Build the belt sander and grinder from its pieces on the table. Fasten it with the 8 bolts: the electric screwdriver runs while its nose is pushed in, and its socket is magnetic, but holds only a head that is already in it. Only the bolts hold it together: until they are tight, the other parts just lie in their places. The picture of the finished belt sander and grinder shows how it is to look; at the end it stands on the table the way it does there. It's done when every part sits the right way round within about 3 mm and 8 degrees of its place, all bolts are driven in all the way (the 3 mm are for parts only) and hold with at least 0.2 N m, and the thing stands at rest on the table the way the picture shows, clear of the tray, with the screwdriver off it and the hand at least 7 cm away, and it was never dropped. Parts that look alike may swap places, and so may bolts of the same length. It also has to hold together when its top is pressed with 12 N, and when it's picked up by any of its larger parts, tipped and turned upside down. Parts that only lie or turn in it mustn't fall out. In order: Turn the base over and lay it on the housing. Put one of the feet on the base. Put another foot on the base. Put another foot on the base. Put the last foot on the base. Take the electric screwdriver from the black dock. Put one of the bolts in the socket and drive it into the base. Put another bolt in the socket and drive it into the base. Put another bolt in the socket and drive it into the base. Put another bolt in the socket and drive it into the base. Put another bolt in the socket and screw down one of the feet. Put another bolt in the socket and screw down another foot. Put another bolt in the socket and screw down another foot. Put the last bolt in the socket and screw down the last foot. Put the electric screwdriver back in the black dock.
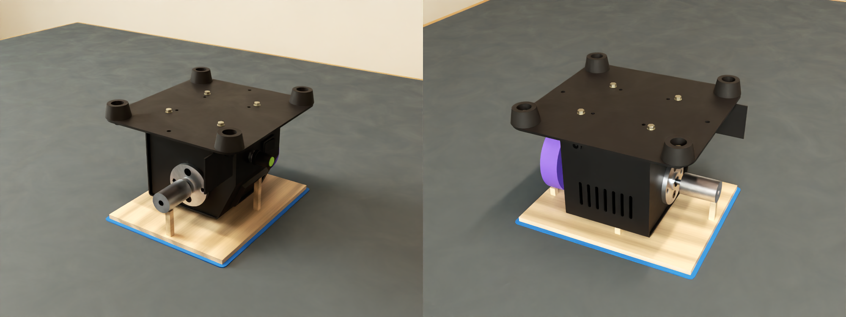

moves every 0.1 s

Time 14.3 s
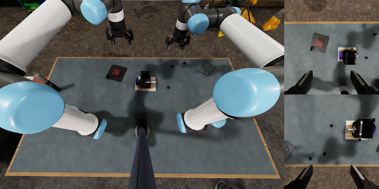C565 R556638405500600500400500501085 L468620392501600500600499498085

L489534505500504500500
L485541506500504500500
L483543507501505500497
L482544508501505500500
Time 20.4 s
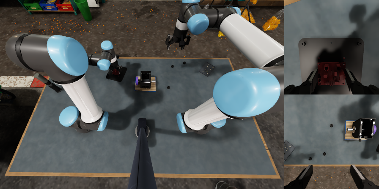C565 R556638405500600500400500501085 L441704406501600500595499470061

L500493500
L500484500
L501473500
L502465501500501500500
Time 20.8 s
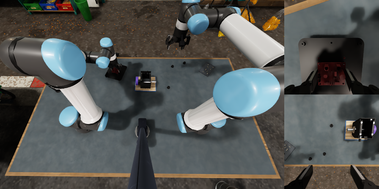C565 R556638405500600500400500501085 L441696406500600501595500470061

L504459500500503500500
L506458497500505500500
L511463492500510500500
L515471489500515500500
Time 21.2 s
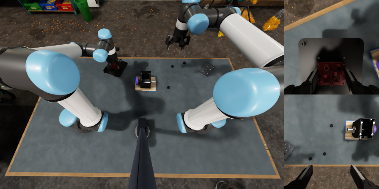C565 R556638405500600500400500501085 L445681404500600501591500459061

L518480488500518500500
L519487487499518500500
L519492486499518500500
L519493486500519499500
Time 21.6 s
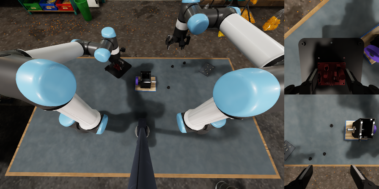C565 R556638405500600500400500501085 L453675398500600501576500435061

L519493485500519500500
L518492485500518500500
L519493486500518500500
L519495487500518500500
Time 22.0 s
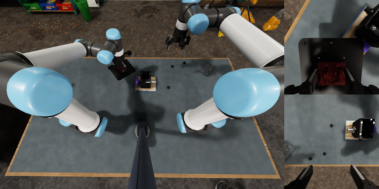C565 R556638405500600500400500501085 L461673392500600501555501416061

L519495487499518500500
L520495486499519499500
L520494486500518499500
L520494487500518500500
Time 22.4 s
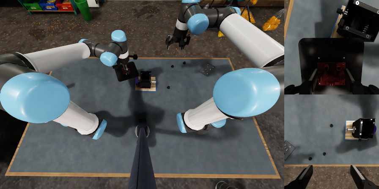C565 R556638405500600500400500501085 L470671385501600500529500404061

L520494487500518500500
L520494487500518500500
L520494486500519500500
L518494486500518500500
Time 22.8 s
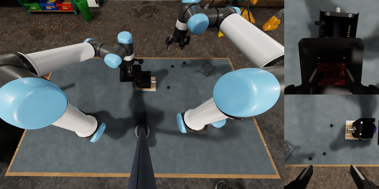C565 R556638405500600500400500501085 L478669380500600501501501400061

L518494486500518499500
L519494487500518499500
L519494487500518500500
R500500499500500500494 L520493487499519500500
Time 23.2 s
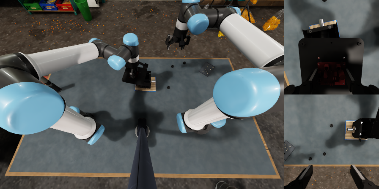C565 R556638405500600500400500501085 L485668374501600501477501403061

R500502496498498504500 L520493487499519500500
R500505491495496508486 L520494486500518500500
R500508488493494511500 L520494486500518499500
R500509485492493514492 L519494487500518499500
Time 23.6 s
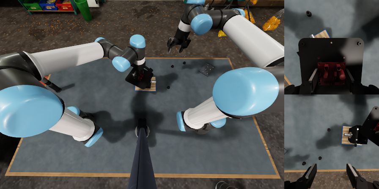C565 R556640401488599492401487494063 L495665368501600500447501415061

R500508484491493515500 L519494487500518500500
R499507484491493515491 L520494486500518500500
R499506484491493515500 L520494486500519500500
R500506483491493515493 L519494487500518500500
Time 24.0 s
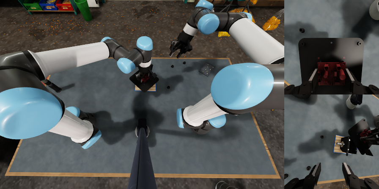C565 R555643395471593479406468488053 L503663362501600500428501430061

R500507482491492515500 L518495487500518500500
R500507483491492516494 L518494487500518499500
R499507485491493516500 L518494486499518499500
R498507485492494516495 L519493485499519500500
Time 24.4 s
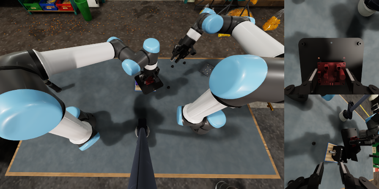C565 R555646386452579462420443484034 L512661356501600500410501456061

R499508485492494516500 L519493486500519500500
R499508484492494516496 L519494486500518500500
R499508484493495517500 L519494486500518499500
R499507484493495517500 L519493487500518499500
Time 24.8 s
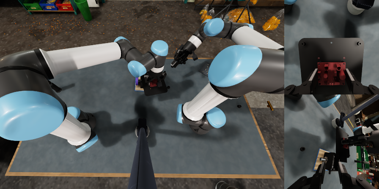C565 R554650379438561451438423484031 L520659349501600500401501483061

R499507485493495517500 L519493488500518500500
R500507485493496517500 L519494488500518500500
R500507485494496517500 L520494486500518500500
R501507484494496517503 L520494485500518499500
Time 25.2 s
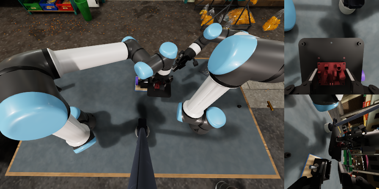C565 R554653373428539442460409489031 L529656344501600500401500511061

R501508483494497518500 L519494486500518499500
R501507484494497518500 L519495487500518500500
R501507484494496517496 L516495489500516500500
R500506484494496517500 L513495490499512500500
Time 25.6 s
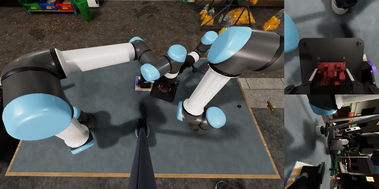C565 R554656365424514436486401496029 L536655338501600500407501536061

R500505487495497515500 L507495494499507499500
R501504489496498511500
R501503493498499506500 L500498500
R501501498499499502500
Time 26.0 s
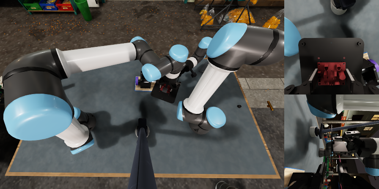C565 R555657362425500434500400500030 L537654337501600499408501540061

hold
hold
hold
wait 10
R499500499
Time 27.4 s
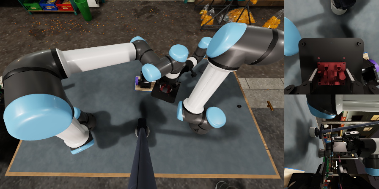C565 R555657362425500434500400501030 L537654337501600499408501540061

R496500496
R492500492
R490500490
R488500489
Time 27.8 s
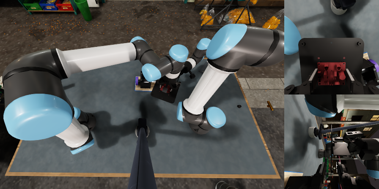C565 R551657358425500434500400501030 L537654337501600499408501540061

R488500489
R488500489
R490500490
R492499492
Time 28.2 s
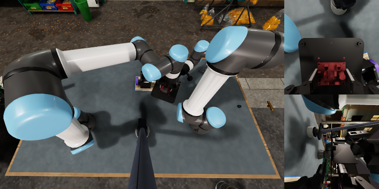C565 R546657354425500434500400501030 L537654337501600499408501540061

R496499496
R499500499
R500501500500500500470
R500500500
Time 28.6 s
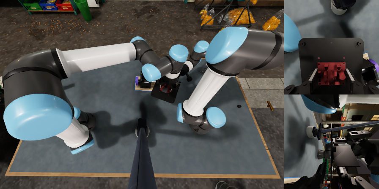C565 R546657353425500434500400501019 L537654337501600499408501540061

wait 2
L500500500
hold
R500499500500500501500
hold
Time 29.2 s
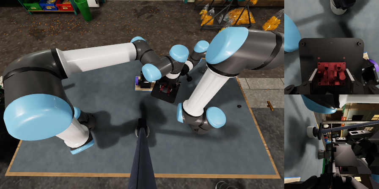C565 R546657353425501434499400500002 L537654337501600500408501540061

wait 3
R500500500
L500501500500500500521
hold
hold
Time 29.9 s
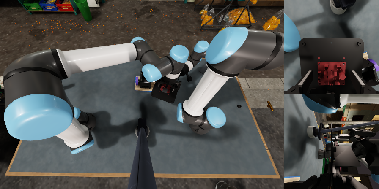C565 R546657353425501434500400499002 L537654337501600500408501540082

hold
L500499500
L500493500
L500485500
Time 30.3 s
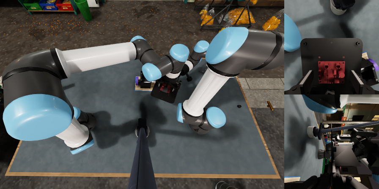C565 R546657353425501434499400499002 L537652337501600500408501540082

L497479505500497500500
L493478513500494500500
L488487524500489500500
L484502534500484500500
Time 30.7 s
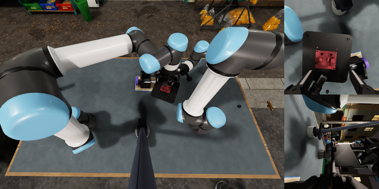C565 R546657353425501434499400499002 L533645345501600500404501528082

L482511539499482500500
L480512540500482500500
R500499500497500499500 L480511539500482500500
R500499500493500496500 L480513538500482501500
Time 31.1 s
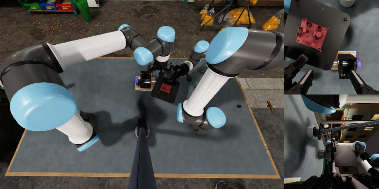C565 R546657353425501434498400502002 L525651362501600499400501501082

R500499500491500493500 L480515537500482501500
R500499499490500492500 L481515537501482500500
R500499499488500491500 L481514536501482500500
R499499500486500490500 L481513536501482500500
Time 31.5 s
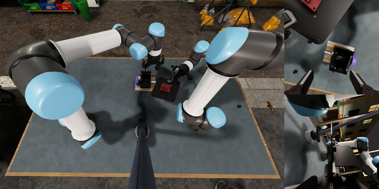C565 R546657353425501434486402515002 L517656376501600499403501476082

R499499500485500489500 L485510532501482500500
R500499500483500487500 L489509527500483500500
R500499500481500485500 L492507521500483501500
R500500500479500483500 L494504513501482501500
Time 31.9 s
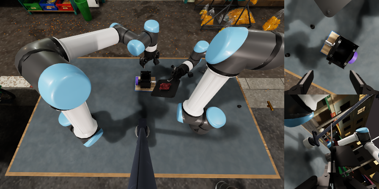C565 R545657353425500434464416541002 L512660389501600499414500449082

R500500499477500481500 L497501505501482500500
R501499500474500479500 L498501502500482500500
R501499500473500477500 L499500500500482500500
R500499500472499476500 L499501499500482500500
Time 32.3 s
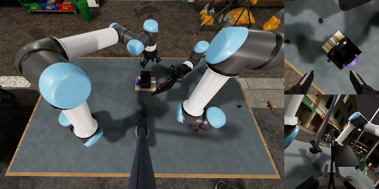C565 R546657353425500434441454566002 L511661390501600500432501427082

R500499500470499475500 L500500499500482500500
R500499500469500474500 L499500500500482500500
R500500500469500474500 L499499500500482500500
R500500500469500474500 L499500500500482500500
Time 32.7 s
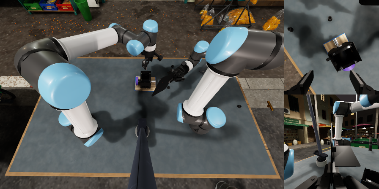C565 R546657353425500434434505575002 L511661390501600500451500413082

R500499500469500475500 L500500500500482500500
R500499500470500475500 L500499499500482500500
R500499500471499476500 L500499499500482500500
R500498499473499478500 L500500499500482500500
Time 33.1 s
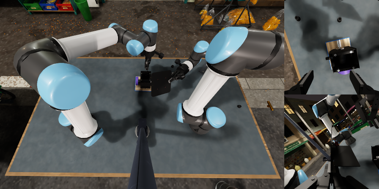C565 R546657353425500434450565556002 L511661389501600500480500402082

R500498499475500480500 L500500500500482500500
R500499500477500481500 L500500500500482500500
R500499500479500483500 L500499500500482500500
R500499500481500485500 L500500500500482500500
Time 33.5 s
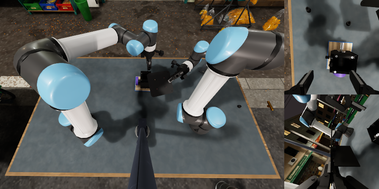C565 R546657353425500434471590533002 L511661389501600500505500400082

R500500500484500488500 L500500500500482500500
R499500500485500489500 L499500500500482500500
R499499500487500491500 L499500500500482500500
R500499500489499492500 L500500501500482500500
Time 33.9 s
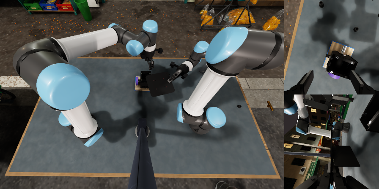C565 R545657353425499434490599510002 L510661389501600500535500406082

R500500500491499493500 L500500501500482500500
R500500500492500494500 L501500500500482500500
R500499500494500496500 L501500500500482500500
R500499500497500499500 L500500500500482500500
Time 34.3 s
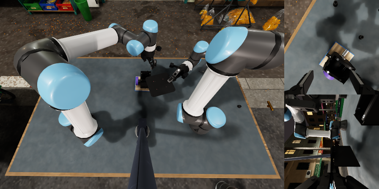C565 R545657353425500434500600500002 L511661390501600500559499420082

L500500500500482500500
L500500500500482500500
L500500500500482500500
L500500499500482500500
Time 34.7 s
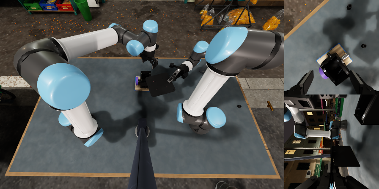C565 R545658353425499434499600500002 L511661389501600500579499439082

L500500500500482500500
L500500500500482500500
L500500500500484500500
L500500500500487500500
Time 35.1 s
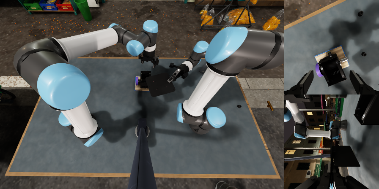C565 R545658353425500434499600500002 L511661389501600500592499461082

L500500500500492500500
hold
hold
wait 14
R498501502499501501500
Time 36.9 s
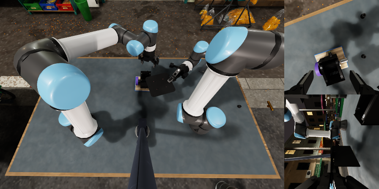C565 R545658353425500434499600500002 L511661389501600500594499465082

R495505507499503501500
R489511514499506501500
R483517520499509502500
R479519525499510502500
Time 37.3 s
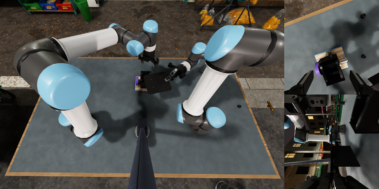C565 R542661357421499439499600499002 L511661389501600500594499465082

R476517530499511502500
R474512532500512502500
R474507531500511502500
R477504528499509502500
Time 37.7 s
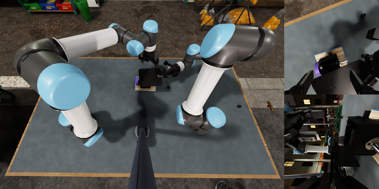C565 R530668372412497453497600499002 L511661389501600500594499465082

R481505521499507502500
R488507514500505501500
R495510506500503501500
R499511502
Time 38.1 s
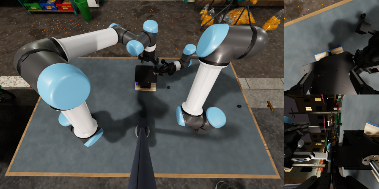C565 R524671378409497460497600498002 L511661389501600500594499465082

R500511500
R500507499
R500503499
R500500500
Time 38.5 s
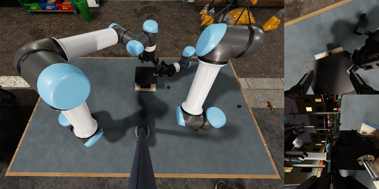C565 R524675378408496460497600498002 L511661389501600500594499465082

hold
hold
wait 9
R499500500501500501500
R498501501502500499500
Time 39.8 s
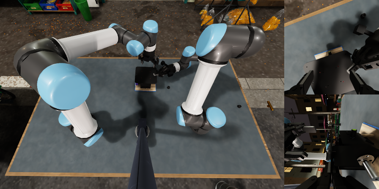C565 R524675378408497460497600499002 L511661389501600500594499465082

R498502500
R499503500
R500502499500500500500
R500501500
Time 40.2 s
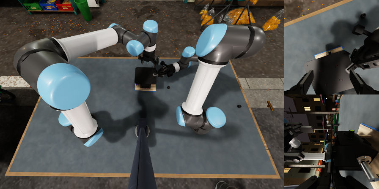C565 R524676378408499460499600500002 L511661389501600500594499465082

hold
R500499500
hold
hold
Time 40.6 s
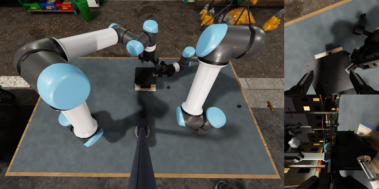C565 R524676378408500460500600500002 L511661389501600500594499465082

hold
hold
hold
hold
hold
hold
hold
hold
R500499499
R501498499
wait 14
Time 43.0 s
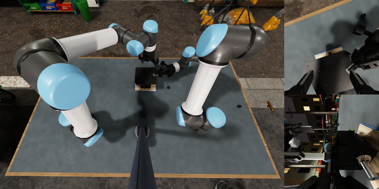C565 R524676378408500460500600500002 L511661389501600500594499465082

R500502500
R500504500
R500505499
R500505499
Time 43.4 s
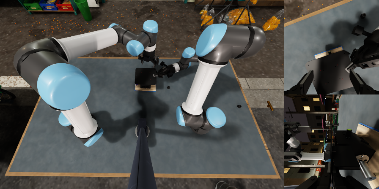C565 R524678378408500460500600500002 L511661389501600500594499465082

R500505500
R500504500
hold
R500500500
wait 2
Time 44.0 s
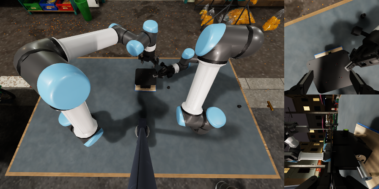C565 R524680378408500460500600500002 L511661389501600500594499465082

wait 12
R500501500
R500502501
hold
hold
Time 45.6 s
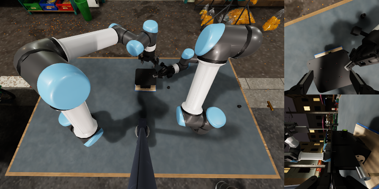C565 R524680378408500460499600500002 L511661389501600500594499465082

hold
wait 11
R500500500
hold
hold
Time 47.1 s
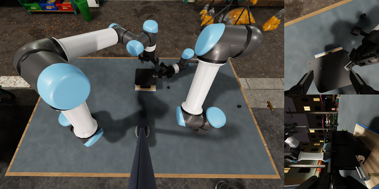C565 R524681378408499460499600500002 L511661389501600500594499465082

hold
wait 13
R500498500
R500497500
R500499500
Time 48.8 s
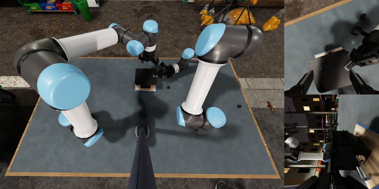C565 R524680378408500460500600500002 L511661389501600500594499465082

R501502500
hold
hold
hold
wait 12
